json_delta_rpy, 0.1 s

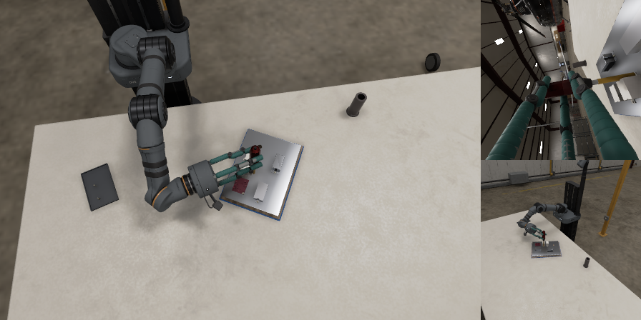R 573 371 165, -26 97 1, 48 14 -87, 45. Base. Camera 935 288 1002, -40 4 -92, 14 99 -2

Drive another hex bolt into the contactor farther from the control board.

{"arm": {"position": {"x": -0.1, "y": 0.2, "z": 3.1}, "grip": 0.23}}
